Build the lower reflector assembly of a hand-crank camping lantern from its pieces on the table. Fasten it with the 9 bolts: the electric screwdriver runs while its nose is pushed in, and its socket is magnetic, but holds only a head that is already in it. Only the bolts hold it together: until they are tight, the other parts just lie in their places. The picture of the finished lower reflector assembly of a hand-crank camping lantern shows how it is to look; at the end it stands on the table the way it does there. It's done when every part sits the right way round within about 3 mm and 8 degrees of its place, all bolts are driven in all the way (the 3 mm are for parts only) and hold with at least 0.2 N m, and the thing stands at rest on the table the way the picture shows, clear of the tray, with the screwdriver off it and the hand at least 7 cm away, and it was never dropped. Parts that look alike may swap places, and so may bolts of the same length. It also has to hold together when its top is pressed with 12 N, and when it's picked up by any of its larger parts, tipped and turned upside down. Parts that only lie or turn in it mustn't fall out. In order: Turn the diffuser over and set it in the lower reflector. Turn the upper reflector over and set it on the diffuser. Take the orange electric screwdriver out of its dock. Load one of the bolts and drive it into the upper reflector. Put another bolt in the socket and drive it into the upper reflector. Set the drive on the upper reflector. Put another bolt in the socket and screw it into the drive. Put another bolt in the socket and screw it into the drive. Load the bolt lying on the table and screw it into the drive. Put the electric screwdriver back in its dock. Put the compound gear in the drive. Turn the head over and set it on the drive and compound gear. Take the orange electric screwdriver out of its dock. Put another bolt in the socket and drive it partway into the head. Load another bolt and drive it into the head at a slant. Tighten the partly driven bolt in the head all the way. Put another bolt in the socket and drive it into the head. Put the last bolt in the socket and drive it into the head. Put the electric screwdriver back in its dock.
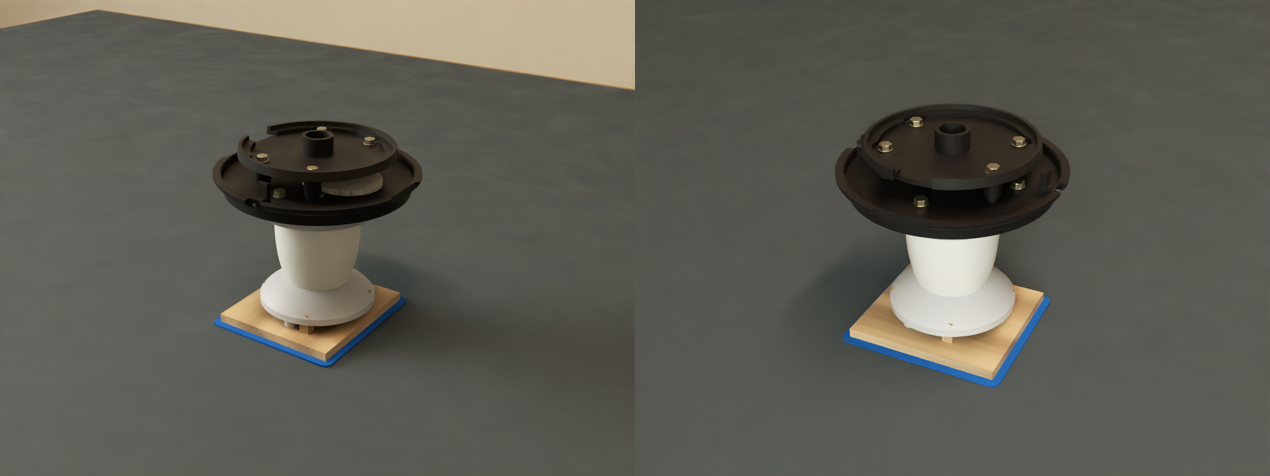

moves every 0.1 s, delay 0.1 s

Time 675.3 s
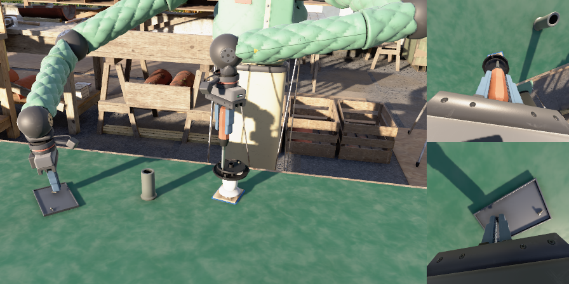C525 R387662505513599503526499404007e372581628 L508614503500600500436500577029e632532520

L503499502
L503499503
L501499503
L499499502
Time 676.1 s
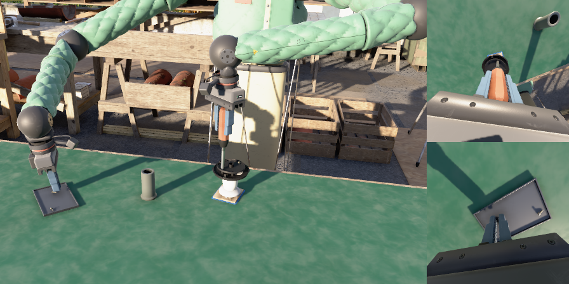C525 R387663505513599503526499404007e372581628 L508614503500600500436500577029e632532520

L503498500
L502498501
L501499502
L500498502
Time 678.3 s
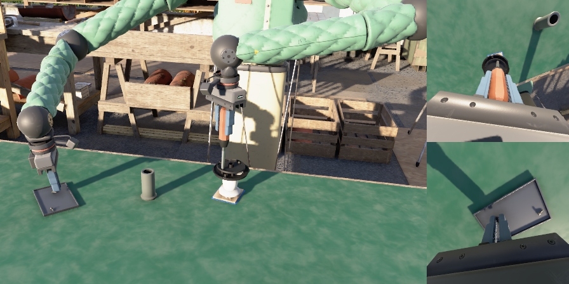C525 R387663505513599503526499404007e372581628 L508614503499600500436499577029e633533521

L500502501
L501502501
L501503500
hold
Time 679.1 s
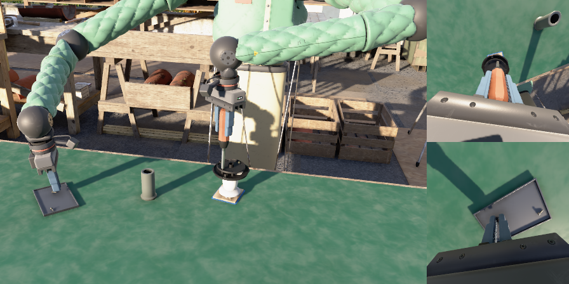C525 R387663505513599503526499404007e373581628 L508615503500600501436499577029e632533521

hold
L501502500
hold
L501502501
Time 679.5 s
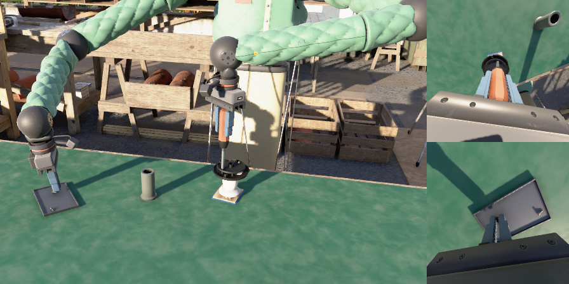C525 R387663505513599503526499404007e373581628 L508615503500600501436499577029e633533521

hold
hold
L501502500
hold
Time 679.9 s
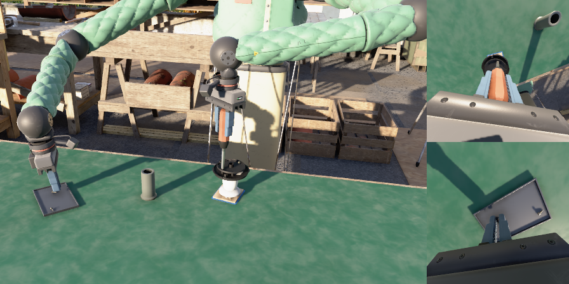C525 R387662505513599503526499404007e373581628 L508615503499600500436499577029e633533521

hold
hold
hold
hold
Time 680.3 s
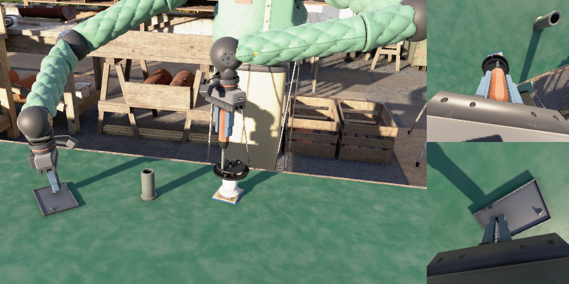C525 R387662505513599503526499404007e373581628 L508615503499600500436499577029e633533521

hold
L501502500
hold
L501502500
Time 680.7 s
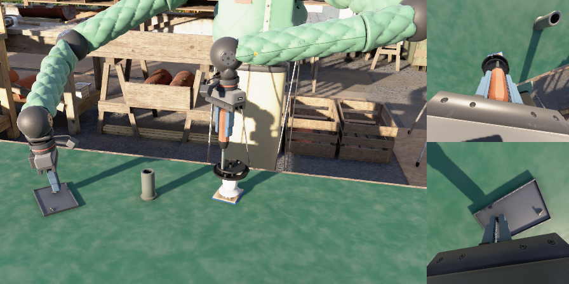C525 R387662505513599503526499404007e373581628 L508616503499600501436499577029e633533521

hold
L501503500
hold
hold
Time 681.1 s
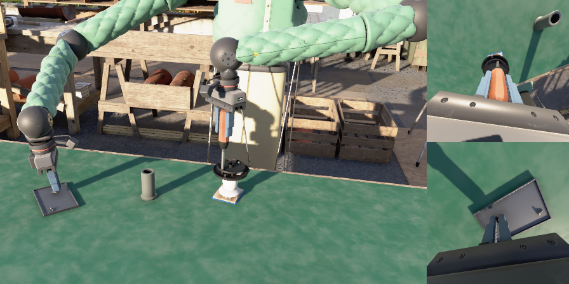C525 R387662505513599503526499404007e373581628 L508616503499600501436499577029e633534521

hold
hold
hold
hold
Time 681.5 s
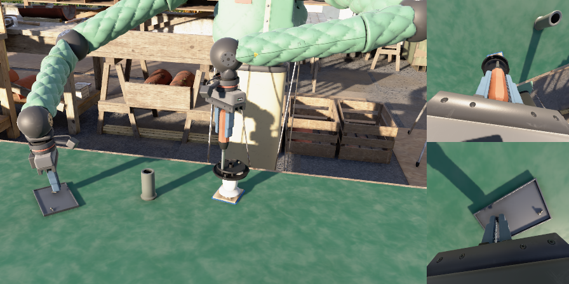C525 R387663505513599503526499404007e373581628 L508616503499600501436499577029e633534521

hold
hold
L501502501
hold
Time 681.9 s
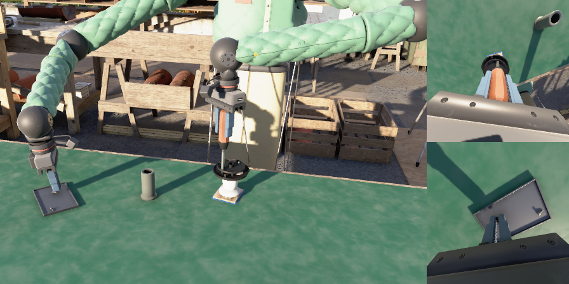C525 R387662505513599503526499404007e373581628 L508616503499600501436499577029e633534521

hold
L501502500
L501501500
L501499500
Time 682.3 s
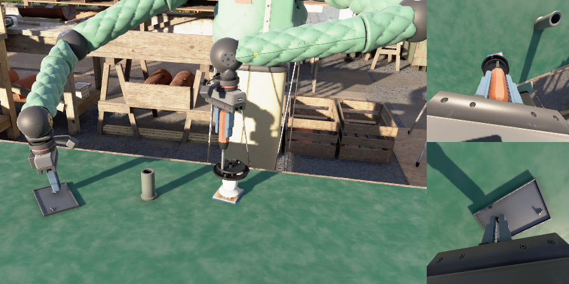C525 R387662505513599503526499404007e373581628 L508616503499600500436499577029e633534521

L501498501
L500498501
hold
L501499500
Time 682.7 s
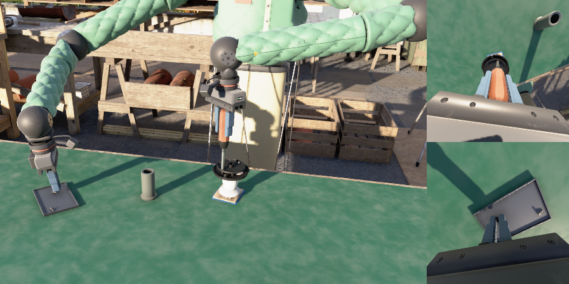C525 R387663505513599503526499404007e373581628 L508615503500600500436500577029e632533521

hold
hold
hold
hold
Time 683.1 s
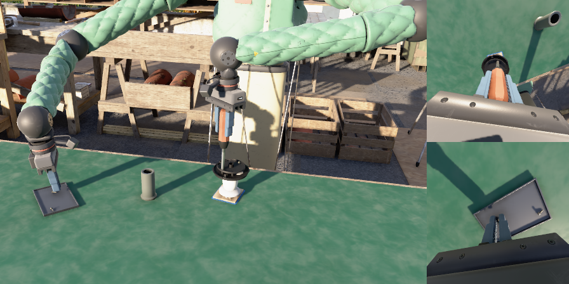C525 R387662505513599503526499404007e372581628 L508615503499600500436499577029e633533521

hold
L500499501
L500499502497500500500
L500499504495500500500
L500499507492500500500e493497498
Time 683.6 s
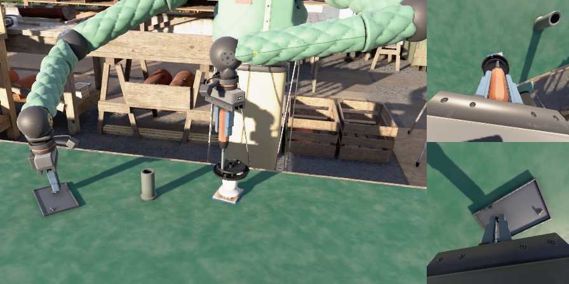C525 R387662505513599503526499404007e372581628 L508615504500600498436501577029e632533520

L499499510489501499500
L498499513487501499500
L499500514486500499500
L499502514485500499500
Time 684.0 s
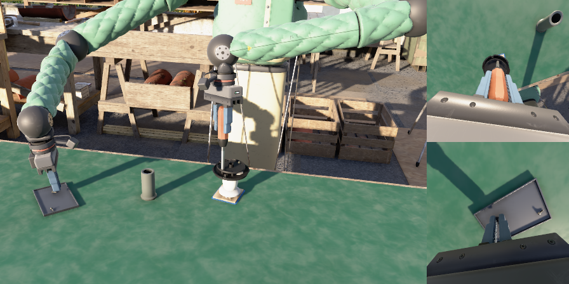C525 R387662505513599503526499404007e372581628 L508616508502598481437516576029e629529520

L500502514485500499500
L499503513485500499500e482499497
L499502512486500498500
L499500509489500499500
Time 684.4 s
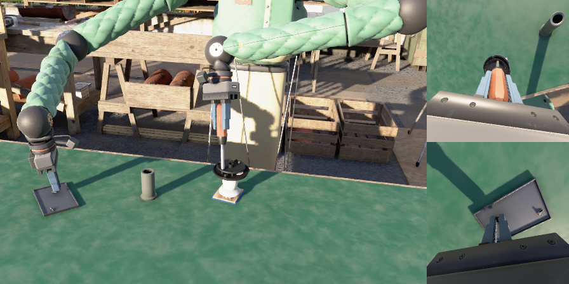C525 R387662505513599503526499404007e373581628 L507617514505591459437534570029e624528519

L500498507491500499500
L500493505
L501490505498500500500
L501488505
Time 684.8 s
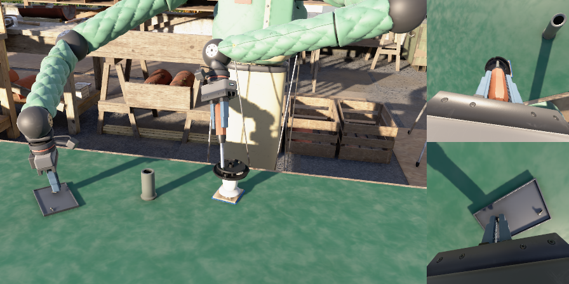C525 R387663505513599503526499404007e372581628 L506616516506587451438542566029e621527518

L501487505
L500490503
L500494502
L501496501
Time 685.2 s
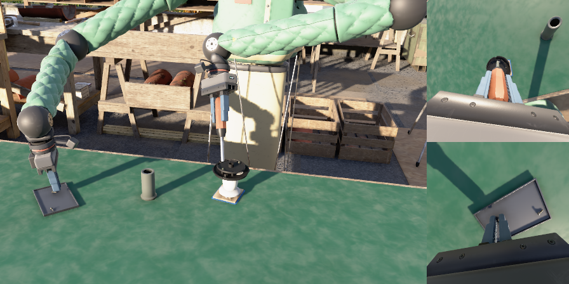C525 R387662505513599503526499404007e372581628 L506612517506586450438542566029e621526518

hold
hold
hold
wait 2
L503494501501500500500
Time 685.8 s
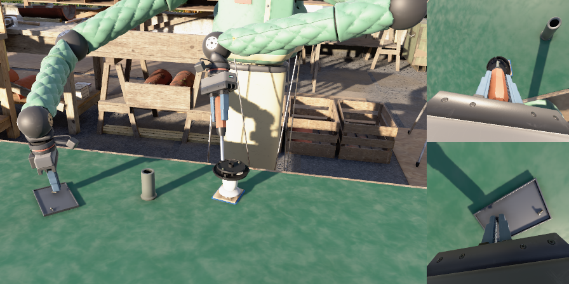C525 R387662505513599503526499404007e372581628 L506612517506586450438542566029e621526518

L505489500504500500500e505495501
Re505502492 L509483499507500501500
L512480498510500502500e520493503
L515481497513500502500
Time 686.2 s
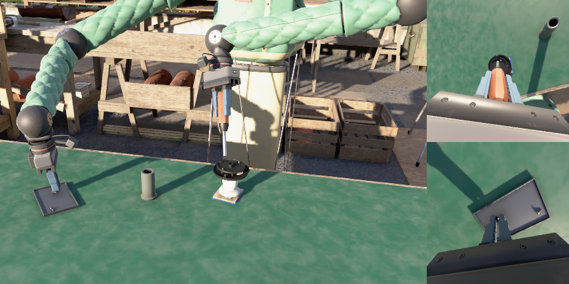C525 R388663505513599503526499404007e372581628 L510607517505591459437535570029e628523519

L515479495514500502500
L516489496515500503500
L516497496516500503500
L516506495515500502500e517511505
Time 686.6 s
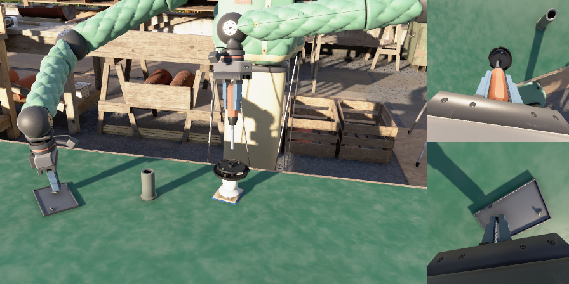C525 R387662505513599503526499404007e372581628 L516602515502598481437515576029e640523522

L515512495513500502500
L512515497510500502500
L509516498507500501500
L504509498503500500500
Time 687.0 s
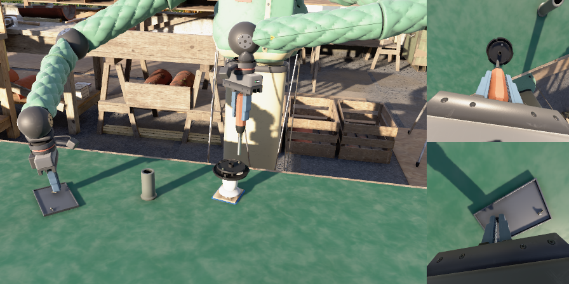C525 R387663505513599503526499404007e373580628 L521610513499600498436501577029e646528524

L501505500501500500500
hold
L501499501
hold
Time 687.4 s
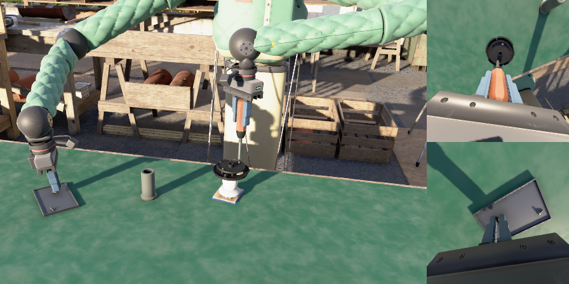C525 R387663505513599503526499404007e373579628 L521612513499600499436501577029e646529524

hold
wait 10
L501499501
L501500502
L501501502
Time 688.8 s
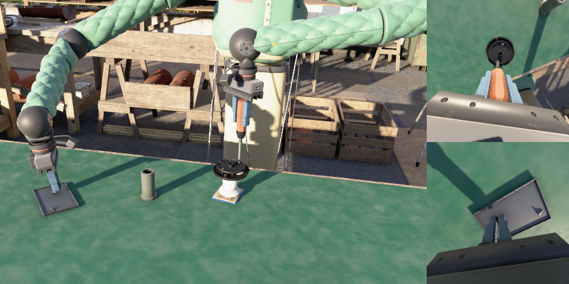C525 R387663505513599503526499404007e373579628 L521612513499600499436501577029e646530524

L501501501
L501502501
L501502502
L501502501
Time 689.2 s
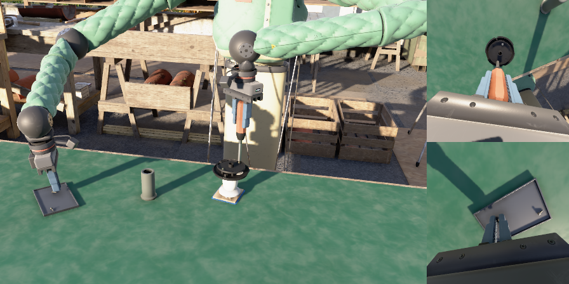C525 R387663505513599503526499404007e373579628 L521614513499600499436501577029e645531524

L501501501
L501501501
L501498501
hold
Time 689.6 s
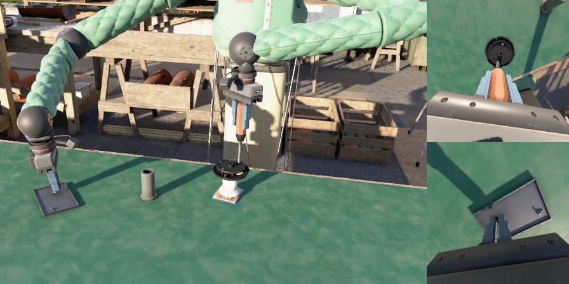C525 R387662505513599503526499404007e373579628 L521614513500600498436501577029e645531524

hold
hold
hold
hold
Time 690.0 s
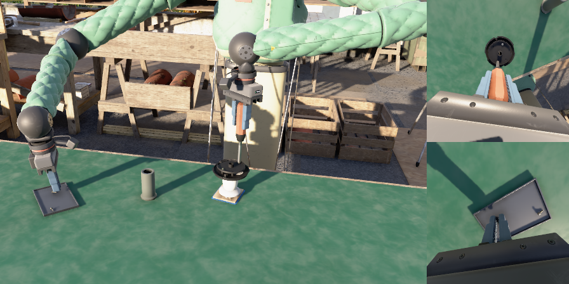C525 R387663505513599503526499404007e373579628 L521614513500600499436501577029e645531524

hold
L501499500
L501499499
L503499500
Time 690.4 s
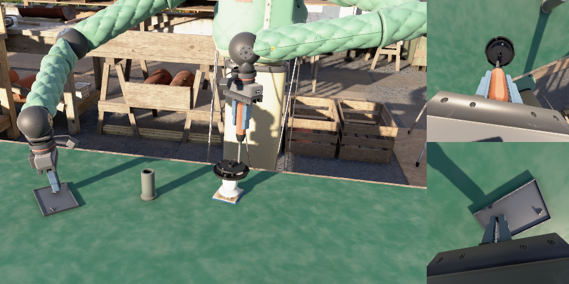C525 R387662505513599503526499404007e373579628 L521614513500600499436501577029e645531524

L504499501500500501500
L503499502
L501499503
L500499503
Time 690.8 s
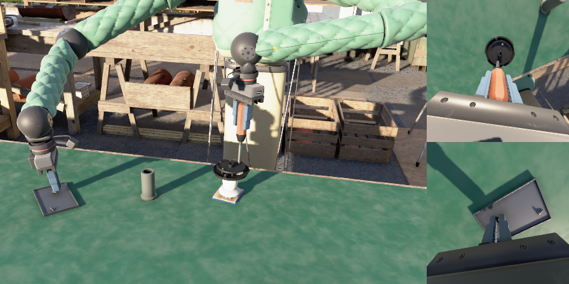C525 R387662505513599503526499404007e373579628 L521614513498600499436500577029e646531524

L499499502
L500499500
hold
L502499500
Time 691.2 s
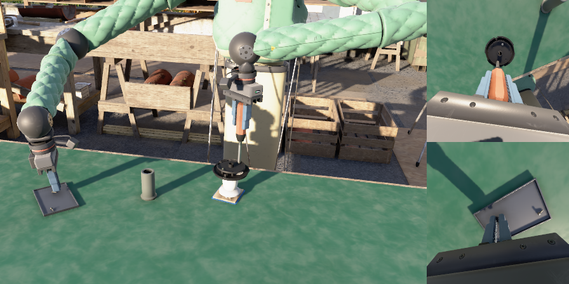C525 R387663505513599503526499404007e373579628 L521614513499600499436500577029e646531524

L503499501
L503499502
L502500503
L500500502
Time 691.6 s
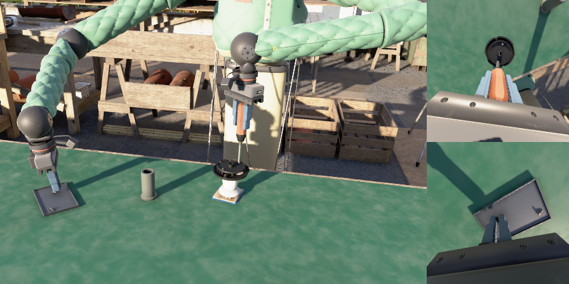C525 R387662505513599503526499404007e373579628 L521614513498600499436500577029e646532524

R501498501
L500500501
hold
L501499500
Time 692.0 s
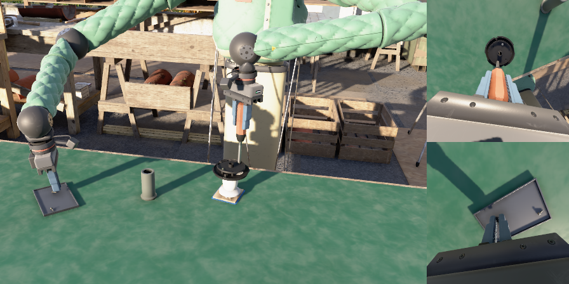C525 R387663505513599503526499404007e373580628 L521614513499600499436500577029e646532524

hold
L501500501500500500500
L501500502
hold
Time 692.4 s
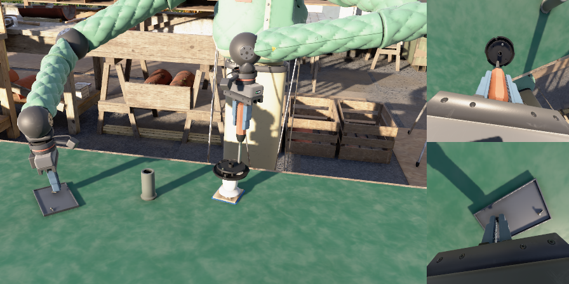C525 R387662505513599503526499404007e373579628 L521614513499600499436500577029e646532524

hold
hold
hold
hold
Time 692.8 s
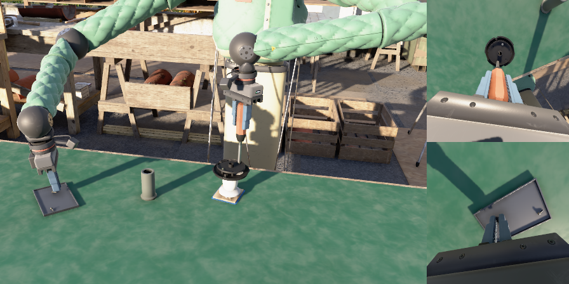C525 R387663505513599503526499404007e373580628 L521614513499600499436500577029e646532524

L502499502
L503499502
L503499501
L501499500
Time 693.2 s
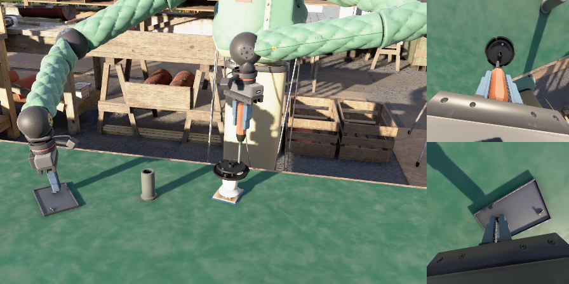C525 R387663505513599503526499404007e373579628 L521614513498600499436500577029e646532524

L499499500
L498499501
L499499503
L501499504
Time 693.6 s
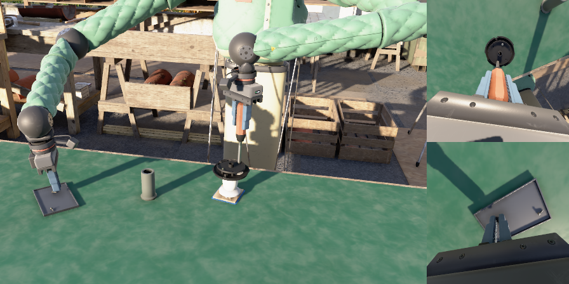C525 R387662505513599503526499404007e373579628 L520614513500600499436501577029e645531524

L502499503
L503499501
L503499500
L502499500
